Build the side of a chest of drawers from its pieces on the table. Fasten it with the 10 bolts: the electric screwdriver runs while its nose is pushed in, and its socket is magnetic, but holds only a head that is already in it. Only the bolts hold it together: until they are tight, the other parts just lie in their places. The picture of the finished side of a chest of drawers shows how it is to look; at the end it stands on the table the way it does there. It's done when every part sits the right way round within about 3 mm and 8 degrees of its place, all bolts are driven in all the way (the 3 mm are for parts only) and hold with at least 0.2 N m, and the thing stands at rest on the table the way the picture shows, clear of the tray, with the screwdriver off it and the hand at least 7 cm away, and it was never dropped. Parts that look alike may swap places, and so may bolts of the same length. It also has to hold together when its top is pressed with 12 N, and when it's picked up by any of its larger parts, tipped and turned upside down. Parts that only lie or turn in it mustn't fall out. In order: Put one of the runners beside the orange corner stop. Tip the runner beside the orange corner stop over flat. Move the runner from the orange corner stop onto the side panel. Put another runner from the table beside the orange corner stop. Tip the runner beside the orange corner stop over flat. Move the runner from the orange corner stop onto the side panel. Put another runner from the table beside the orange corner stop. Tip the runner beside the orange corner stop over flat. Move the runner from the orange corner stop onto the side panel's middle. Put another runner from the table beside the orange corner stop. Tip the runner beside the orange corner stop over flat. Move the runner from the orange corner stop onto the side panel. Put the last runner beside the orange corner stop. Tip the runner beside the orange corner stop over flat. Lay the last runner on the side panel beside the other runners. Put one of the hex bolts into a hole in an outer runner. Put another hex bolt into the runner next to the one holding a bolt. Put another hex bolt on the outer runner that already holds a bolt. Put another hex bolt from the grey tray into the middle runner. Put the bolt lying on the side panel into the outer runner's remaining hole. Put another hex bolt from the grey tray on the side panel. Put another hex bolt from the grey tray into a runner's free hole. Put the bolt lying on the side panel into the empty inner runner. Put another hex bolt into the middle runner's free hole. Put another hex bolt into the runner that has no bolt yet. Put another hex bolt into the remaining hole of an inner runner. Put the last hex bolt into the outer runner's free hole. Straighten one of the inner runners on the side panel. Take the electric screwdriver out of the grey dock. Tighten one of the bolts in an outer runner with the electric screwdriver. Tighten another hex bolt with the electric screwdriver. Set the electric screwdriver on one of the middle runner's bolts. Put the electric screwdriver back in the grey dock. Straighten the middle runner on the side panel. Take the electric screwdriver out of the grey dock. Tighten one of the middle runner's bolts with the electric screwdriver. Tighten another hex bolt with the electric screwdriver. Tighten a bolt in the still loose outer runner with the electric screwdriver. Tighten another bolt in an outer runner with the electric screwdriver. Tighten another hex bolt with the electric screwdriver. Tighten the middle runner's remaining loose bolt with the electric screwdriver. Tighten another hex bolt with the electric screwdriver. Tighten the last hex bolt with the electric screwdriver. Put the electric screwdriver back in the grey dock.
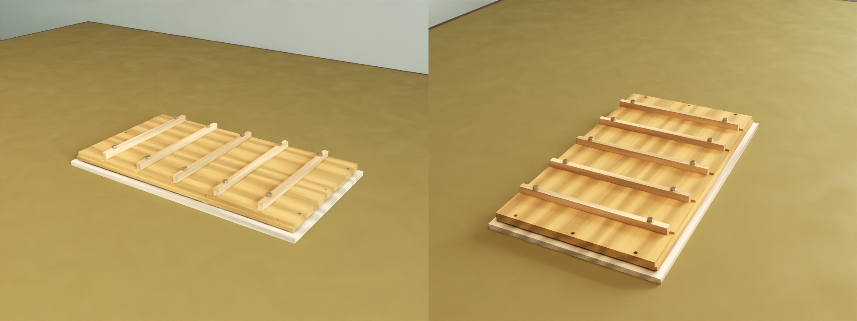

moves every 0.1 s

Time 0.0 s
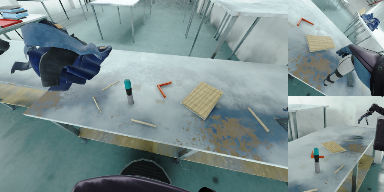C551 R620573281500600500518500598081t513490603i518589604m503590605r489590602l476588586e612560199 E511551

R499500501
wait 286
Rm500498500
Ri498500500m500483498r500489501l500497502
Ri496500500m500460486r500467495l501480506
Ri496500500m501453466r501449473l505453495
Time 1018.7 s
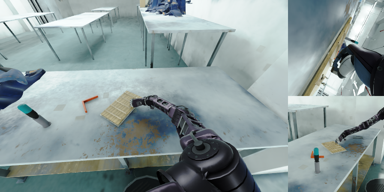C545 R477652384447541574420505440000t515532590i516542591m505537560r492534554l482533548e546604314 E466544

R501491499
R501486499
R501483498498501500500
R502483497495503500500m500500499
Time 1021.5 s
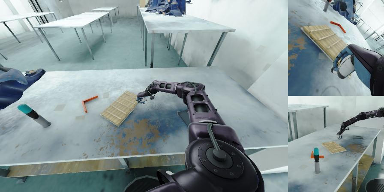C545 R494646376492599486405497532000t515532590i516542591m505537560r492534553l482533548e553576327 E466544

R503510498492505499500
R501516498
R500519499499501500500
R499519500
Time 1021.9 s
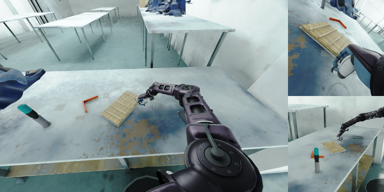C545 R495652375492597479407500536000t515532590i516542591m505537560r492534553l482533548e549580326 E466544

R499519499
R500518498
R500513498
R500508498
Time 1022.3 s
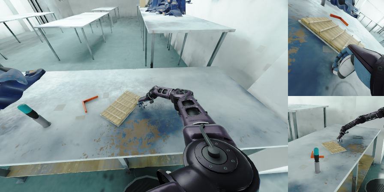C545 R495660375492597479407500537000t515532590i516542591m505537560r492534553l482533548e545585325 E466544

R499504498
hold
hold
hold
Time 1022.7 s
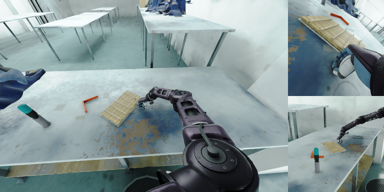C545 R495661375492597479407500537000t515532590i516542591m505537560r492534553l482533548e544586325 E466544

hold
hold
hold
Rt500499500i500501500
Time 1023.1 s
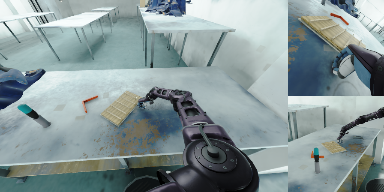C545 R495661375492597479407500537000t515532590i516542591m505537560r492534553l482533548e544586325 E466544

Rt500497500i500503500
Rt500495500i499505500
Rt500495500i499509500m500500501r500500501l500500501
Rt500497500m500500502
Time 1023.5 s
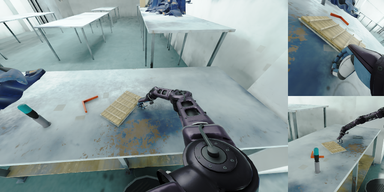C545 R495661375492597479407500537002t515528590i515548591m505537560r492534553l482533549e544586325 E466544

Rr500499502
Rm500500502
Rl500499501
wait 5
R501497499
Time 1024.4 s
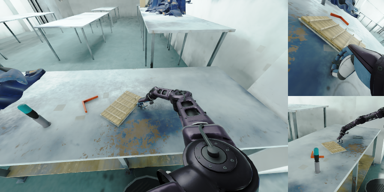C545 R495661375492597479407500537005t515526590i515552591m505537562r492533555l482532550e544586325 E466544

R501493500t500501500
R503491503t500503499i500498499
R506490506t501509496i501492496m500500498r500501498l500501498
R508490508t502515492i503486492m500500497r500500497l501500498
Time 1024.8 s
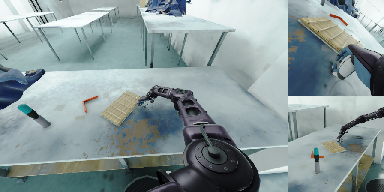C545 R496658377492597479407500537000t515530589i515549590m505537562r492534555l482533550e545585326 E466544

R508492509t502517491i503485492l501500498
R505495507t499494504i499506505m500500502r500500502l500500501
R502497503m500500502r500500502
Rm500500502
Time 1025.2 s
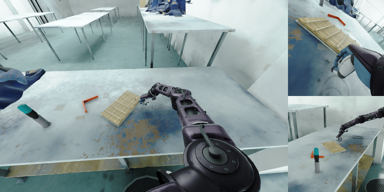C545 R499656380492597479407500537000t515534588i516546590m505537561r492534554l482533549e543584326 E466544

Rr500500501l500500501
hold
Rt500499500
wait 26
R499500497
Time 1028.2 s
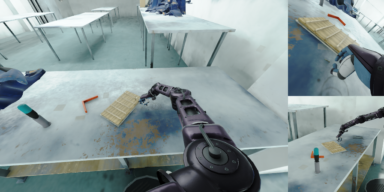C545 R499656380492597479407500537002t515529590i515551592m505537562r492534556l482533550e543584326 E466544

R497501495500501500500
R495503493500503500500
R493505491500504500500
R493506490500504500500
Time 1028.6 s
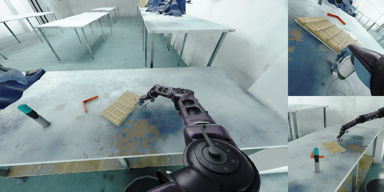C545 R497658377491597479408500540002t515529590i515551592m505537562r492534556l482533550e546584326 E466544

R494506491500503500500
R497506494500502500500
R498505496
R499504497500501500500
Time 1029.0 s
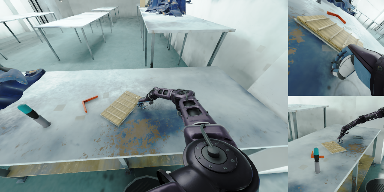C545 R495661375490597479410500543002t515529590i515551592m505537562r492534556l482533550e547585325 E466544

R500503498
R500502499
hold
hold
Ri499500500
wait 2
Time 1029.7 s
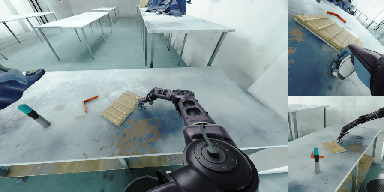C545 R495661376490597479410500543002t515528590i515550592m505537562r492534556l482533550e546586325 E466544

hold
Rt500502501i500498500
Rt500504500i501495500
hold
Rt500503500i501495500
Rt499503501i500496500
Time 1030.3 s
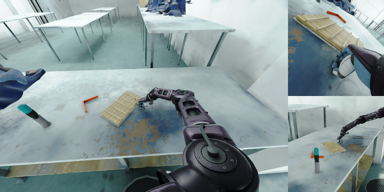C545 R495661376490597479410500543000t515532590i516545591m505537562r492534556l482533550e546586325 E466544

hold
Rt500500499i500499499
Ri500498498m500500498r500500498l500500498
Rt501502499i501497498m500500497
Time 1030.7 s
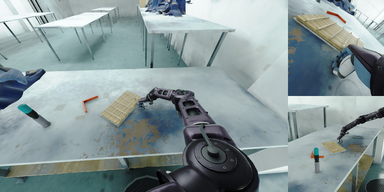C545 R495661376490597479410500543000t515532590i516544591m505537562r492534555l482533550e546586325 E466544

Rr500500497
Rt500502500i500498500m500500498l500501498
Rm500500498
Rr499501499
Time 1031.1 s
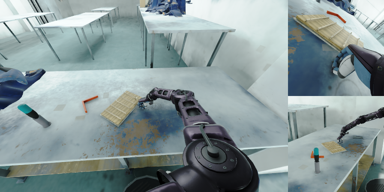C545 R495661376490597479410500543000t515533590i516544591m505537558r492534552l482534547e546586325 E466544

R500498498
R501495498
R501490499
R501485499m500500501
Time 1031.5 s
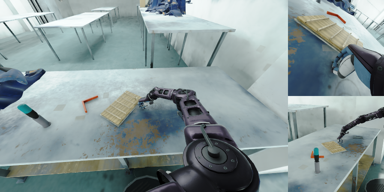C545 R496660375491597479410501543000t515533590i516543592m505537558r491534552l482534547e548584325 E466544

R500480498
R499477498
R499475498
R500475498
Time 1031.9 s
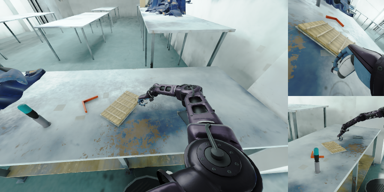C545 R496651375491597479410500543000t515533590i516543592m505537558r491534552l482534547e553578326 E466544

R500478499
R500483499
R499490499r500500501
hold
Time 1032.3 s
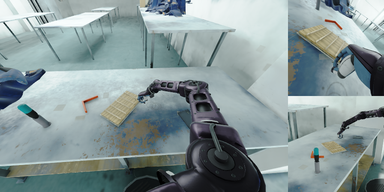C545 R496644375490597479410500543000t515533590i516543592m505537558r491534552l482534547e556573326 E466544

Rl501499501
hold
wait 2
Rt500501499
hold
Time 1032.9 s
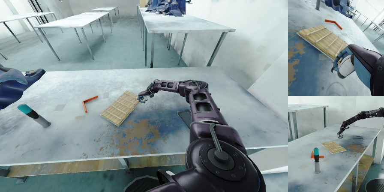C545 R496644375490597479410500543000t515533590i516543592m505537558r491534553l482533548e556573326 E466544

hold
hold
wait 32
R499499499502499500500t500501500
R497498500505497500500m500500501
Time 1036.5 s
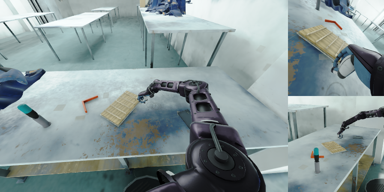C545 R496644375490597479410500543000t515532590i516543592m505537558r491534553l482533548e556573326 E466544

R495498500509494501500
R493498500511492501500i500499499
R493498500513491501500m500500501r500500501
R492498501515490501500l500500501
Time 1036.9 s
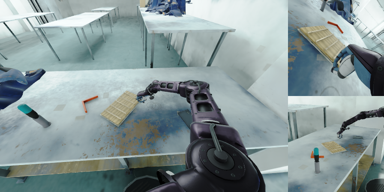C545 R493643376491599494406493532000t515532590i516543592m505536559r491534553l482533548e557573326 E466544

R493499501516490501500
R493499501516490501500m500500501
R493499502516489501500
R493498502516489501500
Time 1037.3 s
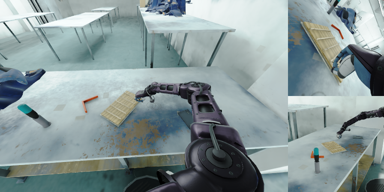C545 R490643378489598515402486515000t515533590i516543592m506536560r491534554l482533548e558575325 E466544

R492498501516490501500
R492498501516490501500
R493499501516489501500
R493500501516489502500
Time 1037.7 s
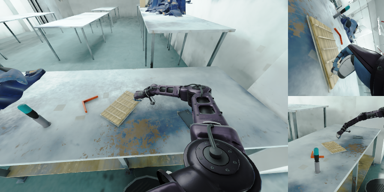C545 R487642379483592535401484496000t515533590i516543592m506536560r491534554l482533548e559578324 E466544

R492500502516490502500
R492500502516490501500
R493499502516489501500
R493499502516489501500
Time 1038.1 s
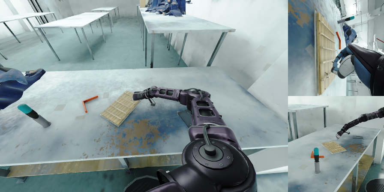C545 R484642381475582552404484477000t515533590i516543592m506536560r491534554l482533548e559583322 E466544

R493499502516489501500
R493500501517489501500
R493501501517490501500
R493500503516490501500
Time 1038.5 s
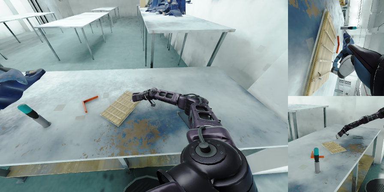C545 R481642383464567565409491460000t515533590i516543592m506536560r491534554l482533548e558590319 E466544

R493500503516489501500
R494500503516489501500
R494502502515491501500i500499500
R494503502513492501500
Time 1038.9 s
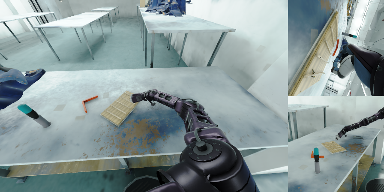C545 R478642384453551572416500445000t515533590i516543592m506536560r491534554l482533548e555596317 E466544

R495504502510494501500
R496505501507496500500
R497505500504497500500
hold
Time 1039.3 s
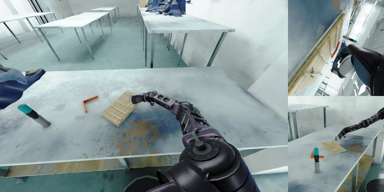C545 R476644385447543573420505440000t515533590i516543592m506536560r491534554l482533548e551599316 E466544

hold
hold
hold
hold
hold
R500499499
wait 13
Ri500499499
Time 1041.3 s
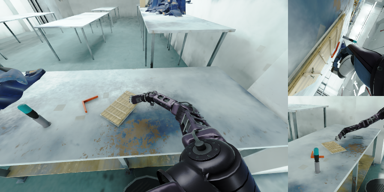C545 R476644385447543573421505440000t515533590i516543592m506536560r491534554l482533548e551599316 E466544

hold
hold
hold
hold
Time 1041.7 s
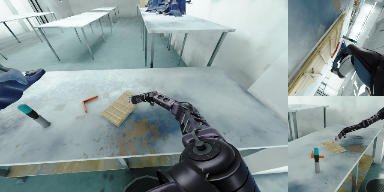C545 R476644385447543573421505440000t515533590i516543592m506536560r491534554l482533548e551599316 E466544

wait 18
R500500499
R500504499501500500500
R499509499
R499512498501500499500
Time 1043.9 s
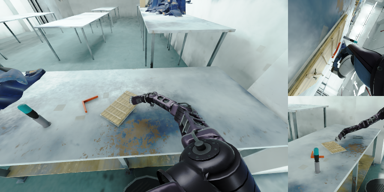C545 R476647385447542574421506440000t515533590i516543592m506536560r491534554l482533548e549600316 E466544

R499512497501500499500
R500510497
R500507498501500500500
R500505499
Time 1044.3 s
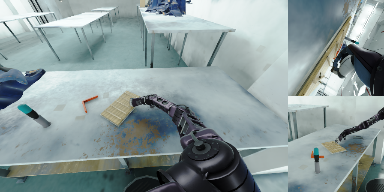C545 R476650385447542574421507440000t515533590i516543592m506536560r491534554l482533548e547603315 E466544

R500504499
R500502499
hold
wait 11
R500500499
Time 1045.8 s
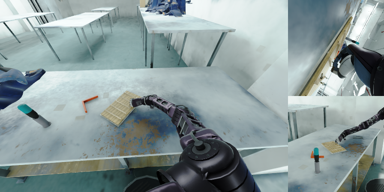C545 R476652385447541574421507440000t515533590i516543592m506536560r491534554l482533548e546603315 E466544

R501501499
R501502498
hold
hold
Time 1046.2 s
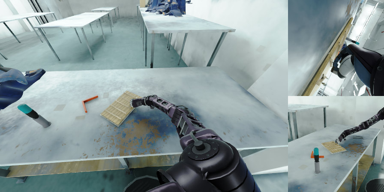C545 R477652385447541574421507440000t515533590i516543591m506536560r491534554l482533549e546603314 E466544

hold
hold
hold
hold
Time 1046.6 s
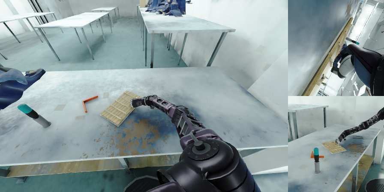C545 R477652385447541574421507440000t515533590i516543591m506536560r491534554l482533549e546603314 E466544

hold
hold
hold
hold
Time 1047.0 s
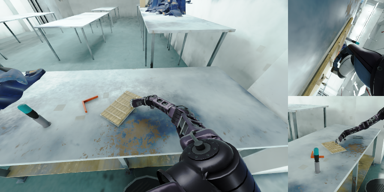C545 R477652385447541574421507440000t515533590i516543591m506536560r491534554l482533549e546603314 E466544

hold
hold
hold
hold
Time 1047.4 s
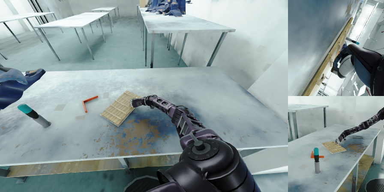C545 R477652385447541574421507440000t515533590i516543591m506536560r491534554l482533549e546603314 E466544

hold
hold
hold
hold
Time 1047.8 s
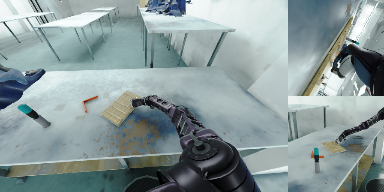C545 R477652385447541574421507440000t515533590i516543591m506536560r491534554l482533549e546603314 E466544

hold
hold
hold
hold
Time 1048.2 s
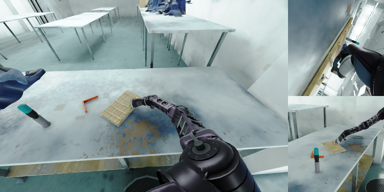C545 R477652385447541574421507440000t515533590i516543591m506536560r491534554l482533549e546603314 E466544

hold
hold
hold
hold
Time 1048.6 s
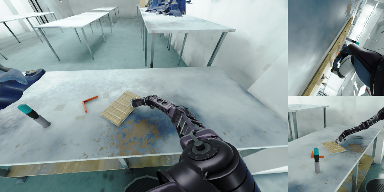C545 R477652385447541574421507440000t515533590i516543591m506536560r491534554l482533549e546603314 E466544

hold
R499498499
R499495499
R499491499
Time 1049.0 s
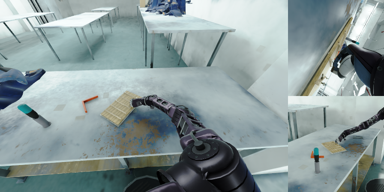C545 R476652385447542574421507440000t515533590i516543591m506536560r491534554l482533549e547603315 E466544

R500488499
R501485499499501500500m500500499
R502483498496503499500
R503485497492505499500
